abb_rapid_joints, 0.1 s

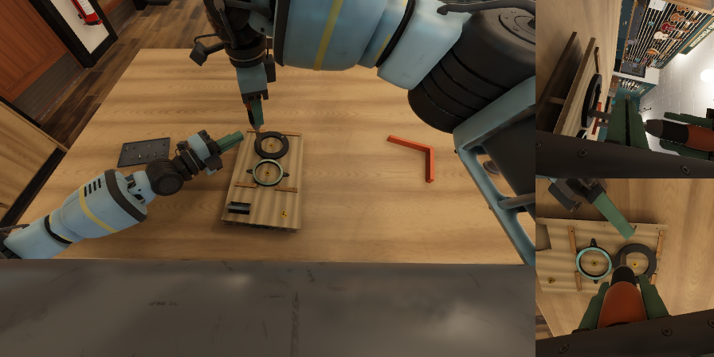R joints 127 1 -86 69 -90 100 -32, 551 28 183, 4 -9 -100, 98 18 2, 37. L joints 65 46 -59 109 64 2 -102, 560 85 93, 62 -78 0, 0 0 100, 2. Torso joints 350. Base. Camera 201 1 475, 51 1 -86, 1 -100 0
T_ROB_R: MoveAbsJ [126.6,1.0,-85.7,69.5,-90.2,100.0,-31.7], vmax, fine, tool0;
T_ROB_R: g_MoveTo 37.2;
T_ROB_L: MoveAbsJ [65.1,46.5,-59.3,108.5,64.3,2.2,-102.3], vmax, fine, tool0;
T_ROB_L: g_MoveTo 1.8;
Set_torso [350.2];
Set_base [0.0,0.0,0.0];

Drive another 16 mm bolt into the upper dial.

T_ROB_R: MoveAbsJ [126.4,1.2,-85.5,69.6,-90.2,99.6,-31.7], vmax, fine, tool0;
T_ROB_R: g_MoveTo 27.2;
T_ROB_L: MoveAbsJ [65.2,46.5,-59.4,108.5,64.3,2.3,-102.3], vmax, fine, tool0;
T_ROB_L: g_MoveTo 0.0;
Set_base [0.0,0.1,0.0];
